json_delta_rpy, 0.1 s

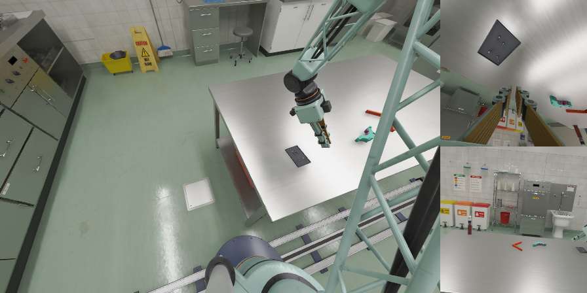R 660 115 108, 7 -67 -73, 100 9 2, 13. Base. Head 38 56. Camera 35 254 666, 44 35 -83, 62 -79 0

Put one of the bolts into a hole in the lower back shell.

{"arm": {"position": {"x": -15.9, "y": 8.9, "z": -5.2}, "rotation": {"roll": -1.9, "pitch": -0.1, "yaw": 1.2}}}
